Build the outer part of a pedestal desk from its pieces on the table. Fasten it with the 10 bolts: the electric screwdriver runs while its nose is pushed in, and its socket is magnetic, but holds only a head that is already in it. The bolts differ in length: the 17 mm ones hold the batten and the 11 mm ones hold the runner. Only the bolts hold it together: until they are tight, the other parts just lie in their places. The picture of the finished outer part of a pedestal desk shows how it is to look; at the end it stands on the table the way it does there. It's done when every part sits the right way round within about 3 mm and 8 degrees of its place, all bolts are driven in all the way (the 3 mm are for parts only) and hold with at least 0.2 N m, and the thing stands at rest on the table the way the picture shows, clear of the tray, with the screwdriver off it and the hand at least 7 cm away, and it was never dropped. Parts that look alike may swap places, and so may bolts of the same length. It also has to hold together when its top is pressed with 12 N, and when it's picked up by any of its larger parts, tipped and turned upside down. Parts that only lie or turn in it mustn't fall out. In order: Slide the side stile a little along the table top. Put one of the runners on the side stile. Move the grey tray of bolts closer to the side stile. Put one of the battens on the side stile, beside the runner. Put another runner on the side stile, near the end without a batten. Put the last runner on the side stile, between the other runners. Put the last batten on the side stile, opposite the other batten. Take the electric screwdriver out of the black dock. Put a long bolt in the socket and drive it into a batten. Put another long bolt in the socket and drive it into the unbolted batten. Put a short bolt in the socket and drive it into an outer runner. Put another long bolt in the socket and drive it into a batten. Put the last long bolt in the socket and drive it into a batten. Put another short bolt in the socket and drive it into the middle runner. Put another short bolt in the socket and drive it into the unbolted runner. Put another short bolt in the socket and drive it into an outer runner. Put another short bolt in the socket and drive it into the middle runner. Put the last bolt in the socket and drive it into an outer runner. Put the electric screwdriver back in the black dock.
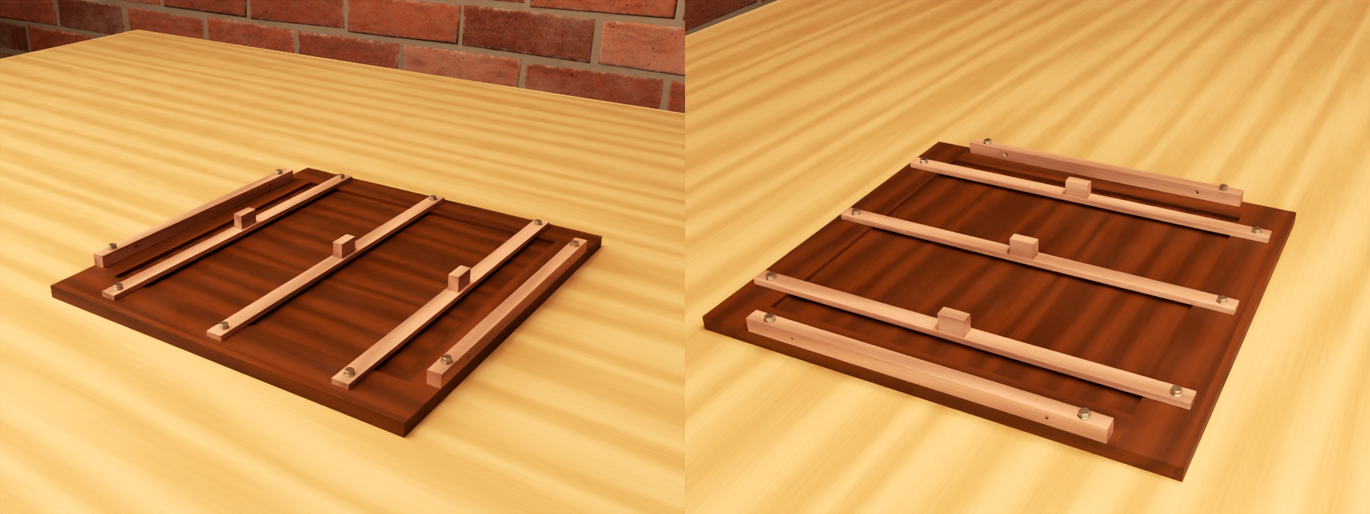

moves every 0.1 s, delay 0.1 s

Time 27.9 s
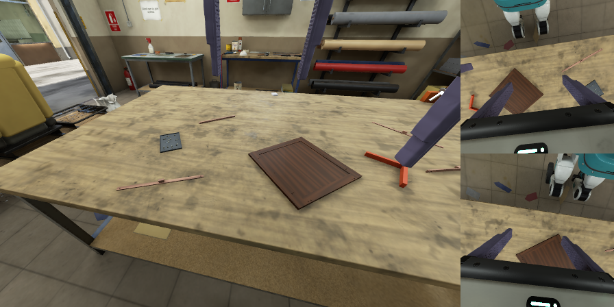C539 R585535289496600498402497518128e615484221 L513517321499600502402499518128e456481285

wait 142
R500497500 L500497500
R500491500e500491500 L500491500e500491500
R500484500e501483500 L500485500e499483501
R500479500e501478500 L500479500e498477501
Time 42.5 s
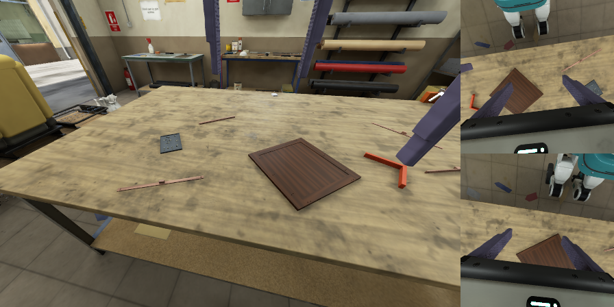C539 R585535289496600498402497518128e615485221 L513516321499600502402499518128e457483284

R500475500e500474500 L500475500e499474500
R500471500e500469500 L500470500e499469500
R500468500e502466500 L500468500e499466502
R500468500e504464501 L501468500e497463504
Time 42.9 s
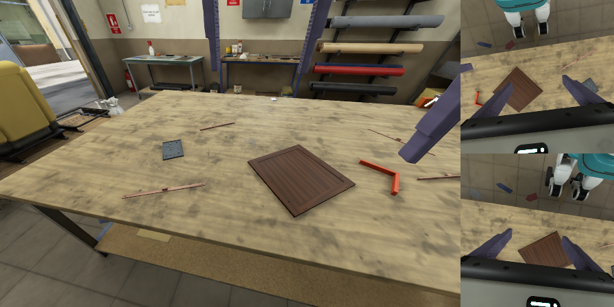C539 R585533289496600498402497519128e614484221 L513514321500600502402499518128e457482284

R500469500e506462501 L501469500e495461506
R500472500e508463502 L501471501e494461509
R500476500e510465502 L501475501e493463512
R500482500e511469502 L501480501e493467513
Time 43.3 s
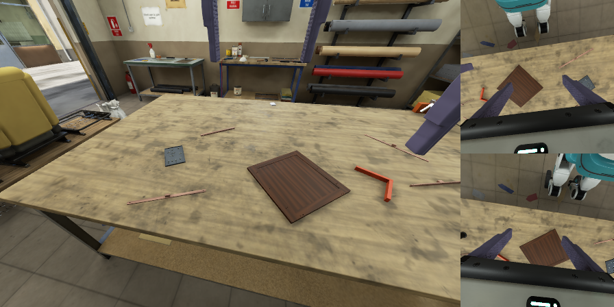C539 R585529289496600498402497518128e612481221 L513511321501600503402500518128e458479281

R500488500e511476502 L502487501e493474513
Re510484502 L502494501e493482512
Le494490508
hold
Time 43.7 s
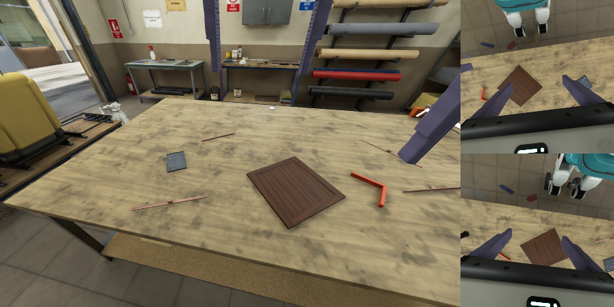C539 R585533289496600498402497519128e614483221 L513515321499600502402499518128e457481284

hold
hold
hold
hold
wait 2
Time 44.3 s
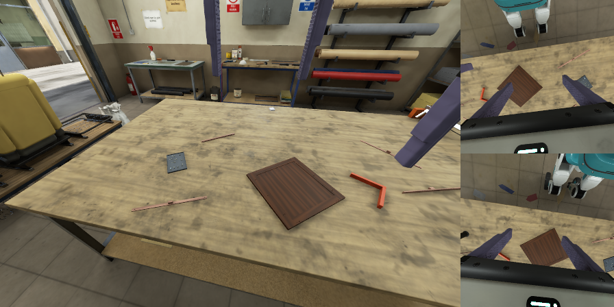C539 R585535289496600498402497518128e615484221 L513517321499600502402499518128e456481285

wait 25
R502500500500501500500
R506499500501504500500
R511499499502507500500
R516499498502510500500 L500500500
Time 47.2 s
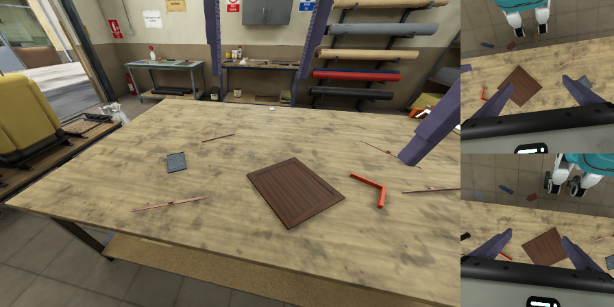C539 R586535289496600499403496523128e615484220 L513517321499600502402499518128e456481285

R521498497502514500500
R527498496503517501500e506504483
R531499495504520501500
R534501492504523502500e508509478
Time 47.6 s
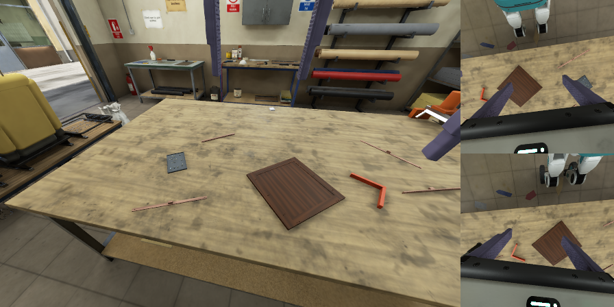C539 R597534287495600504411494544128e618486215 L513517321499600502402499518128e456481285

R537504490504525503500
R539506489503527503500e510514477
R540510487503528504500
R539514485503529506500e510520476
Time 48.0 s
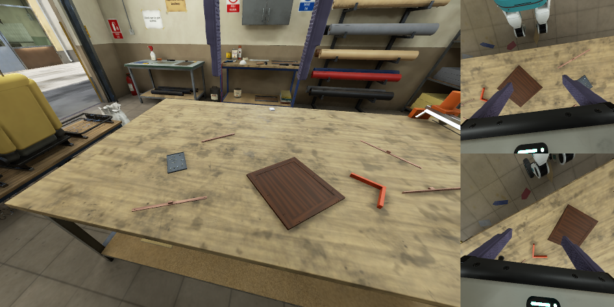C539 R614537283493599512435486575128e623492204 L513517321499600502402499518128e456482285

R538519485502531507500
R535523486501531508500
R530529487500530509500
R526533489499530509500
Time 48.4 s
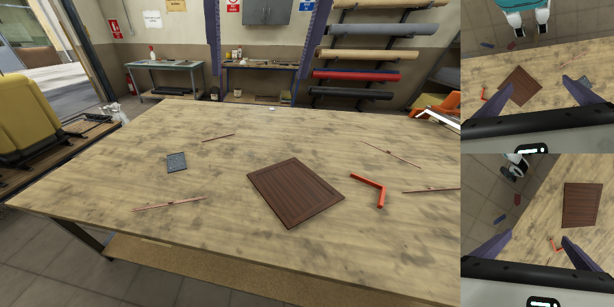C539 R630546277488597520479478595128e628503194 L513516321499600502402499518128e456481285

R520537492497529510500e509529491
R514540496496527511500e510532497
R508543501495525510500e510534502
R502543506494523509500e509534507
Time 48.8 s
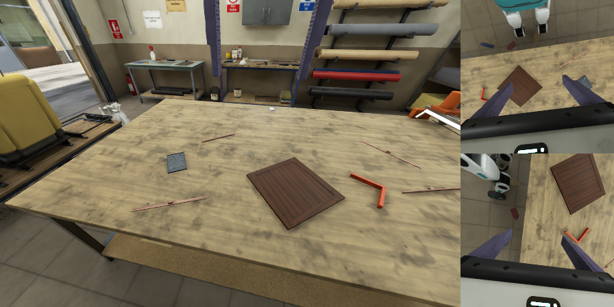C539 R639563274481595523525482595128e633518190 L513517321499600502402499518128e456481285

R495542510494521509500e508533511
R490540513493520508500
R487537517492518506500
R485534519492516504500e505525524
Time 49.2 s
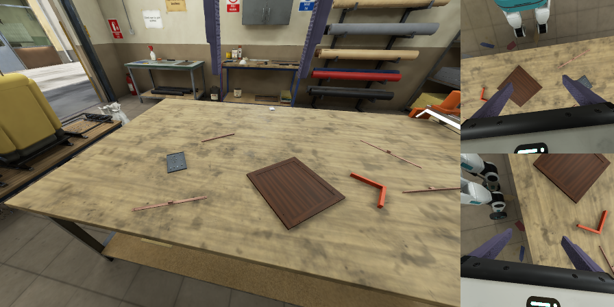C539 R637581279475595520556497583128e636531195 L513516321499600502402499518128e456481285

R483529521492514502500e504520526
R482525522492513500500e502513527 Le500500500
R482522522493511499500
R482517524493512497500e500505531
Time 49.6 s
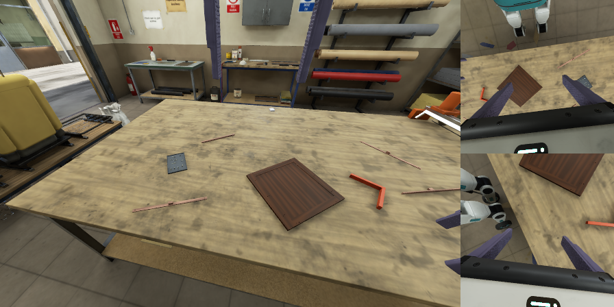C539 R630595288475596514571508570128e638541206 L513517321499600502402499518128e456481285

R484513523494511495500e499499529 Le500499500
R487512518495509494500e498498525
R491507517496508494500e498497523 Le502503499
R493506515497507494500
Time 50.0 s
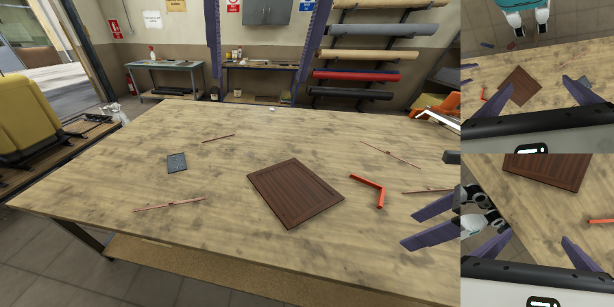C539 R623601298484598508582509557128e637544219 L513518321499600502402499518128e456482285

R495503513498507493500e497495518
R496501511498506493500 Le500499500
R497500510499505494500e497492514
R499501508499504495500 Le502503499
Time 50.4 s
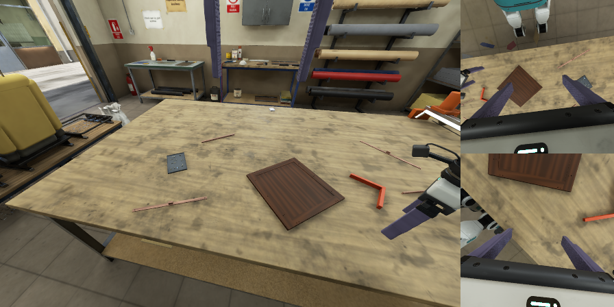C539 R621602303494600505587503549128e636542228 L513517321499600502402499518128e456481285

R500499507500503496500e498492508
R500500504500502497500 Le503504499
R500498503e499493503
Le503504498
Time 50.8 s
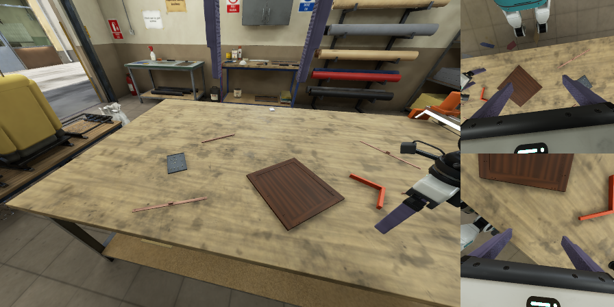C539 R620602306501600505590497544128e635540232 L513518321499600502402499518128e456482285

R500499501500500500500e500496501
Le503504498
hold
hold
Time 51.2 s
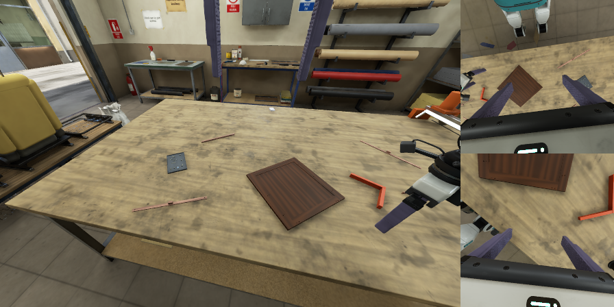C539 R620601306501600504590497544128e635538232 L513517321499600502402499518128e456481285

hold
hold
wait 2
R495503504e499497505
R487507512
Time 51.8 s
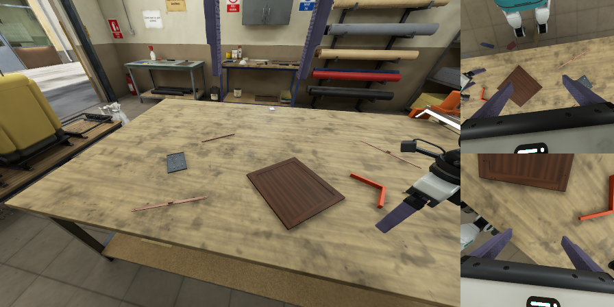C539 R620601306501600504590497544128e635538232 L513517321499600502402499518128e456481284

R478511521
R471515528
R467516531
R465517532
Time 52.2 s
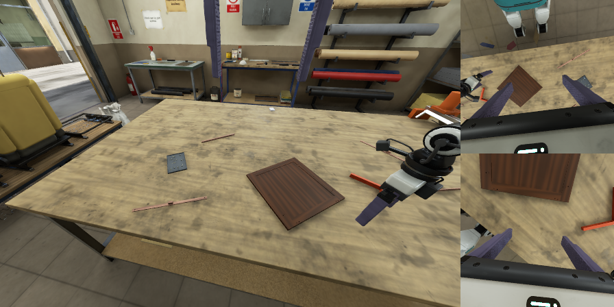C539 R611606315501600504590498544128e631540242 L513517321499600502402499518128e456481285

R465517533
R465517533
R465517534
R466519533
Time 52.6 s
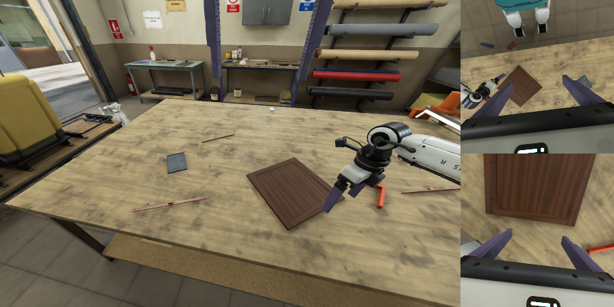C539 R595613330501600504590498544128e621543259 L513517321499600502402499518128e456481285

R473520526
R486520514
R497516504
R500507501
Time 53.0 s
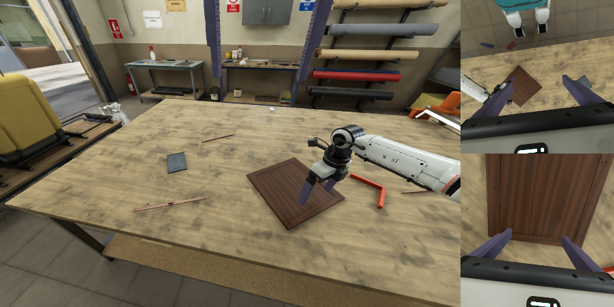C539 R584621340501600503590498544128e609548270 L513517321499600502402499518128e456481285

hold
hold
hold
R501500500500501500500
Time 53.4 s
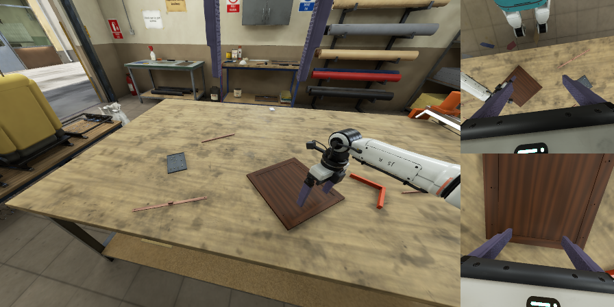C539 R584624340501600504590497544128e609549270 L513517321499600502402499518128e456481285

hold
hold
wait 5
R500504500
R500510499
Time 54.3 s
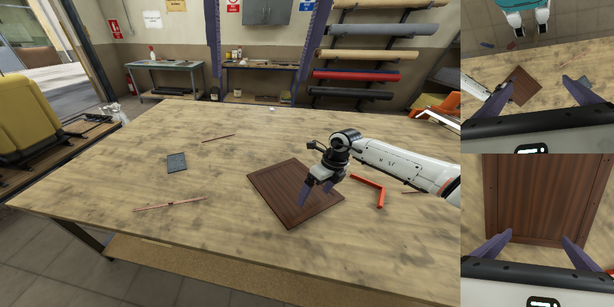C539 R584624340501600504590497544128e609549270 L513517321499600502402499518128e456481285

R500517499
R500522500
R500519500
R500512500
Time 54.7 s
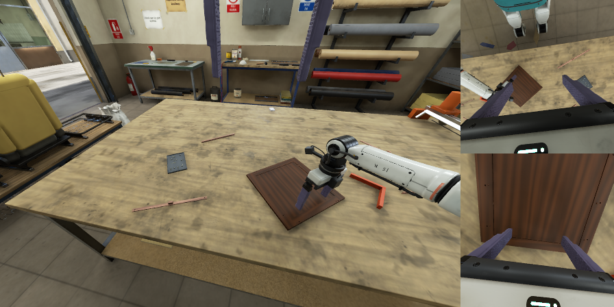C539 R584630340501600504590497543128e608552270 L513517321499600502402499518128e456481285

R502505497e503498498
R503503492
R504503483
R505503475
